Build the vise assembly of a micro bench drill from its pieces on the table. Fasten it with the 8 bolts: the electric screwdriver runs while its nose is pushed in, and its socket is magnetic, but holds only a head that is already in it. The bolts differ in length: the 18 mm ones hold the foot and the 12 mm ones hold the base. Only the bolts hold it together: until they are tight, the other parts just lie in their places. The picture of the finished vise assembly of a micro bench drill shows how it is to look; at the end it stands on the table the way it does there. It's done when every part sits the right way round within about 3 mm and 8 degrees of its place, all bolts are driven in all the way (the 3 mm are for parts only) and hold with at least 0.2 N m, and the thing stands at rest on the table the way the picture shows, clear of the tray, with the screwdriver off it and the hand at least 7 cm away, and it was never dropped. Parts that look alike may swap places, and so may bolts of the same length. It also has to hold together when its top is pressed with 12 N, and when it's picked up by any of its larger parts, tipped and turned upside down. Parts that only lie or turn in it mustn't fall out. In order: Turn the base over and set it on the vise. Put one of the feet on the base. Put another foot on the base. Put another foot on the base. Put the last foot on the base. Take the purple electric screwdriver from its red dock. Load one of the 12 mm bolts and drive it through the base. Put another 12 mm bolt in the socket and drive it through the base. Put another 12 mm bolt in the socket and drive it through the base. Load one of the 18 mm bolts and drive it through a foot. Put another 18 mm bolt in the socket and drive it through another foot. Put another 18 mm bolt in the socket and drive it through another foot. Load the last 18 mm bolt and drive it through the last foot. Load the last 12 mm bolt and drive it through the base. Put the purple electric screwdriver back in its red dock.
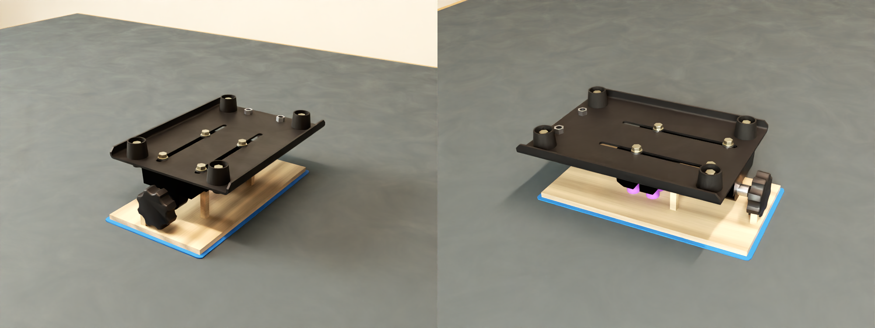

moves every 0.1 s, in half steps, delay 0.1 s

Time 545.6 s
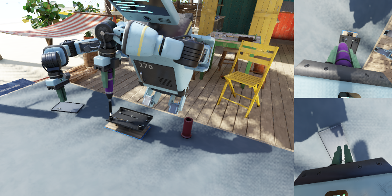C528 R394627474511599492473495404009e381578555 L465584435497600502547500588033e542545430

R470534505509496518500
R493532500504498507500
R502522499
L500498500
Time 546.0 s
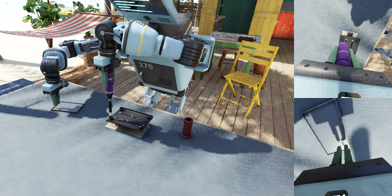C528 R385634475495600501477500403009e382579551 L464584435497600502547500588033e542545430

hold
hold
hold
hold
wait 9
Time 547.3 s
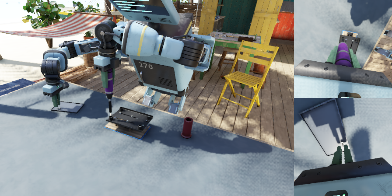C528 R385634475495600501478500403009e382579551 L464584435497600502547500588033e542545430

hold
hold
hold
hold
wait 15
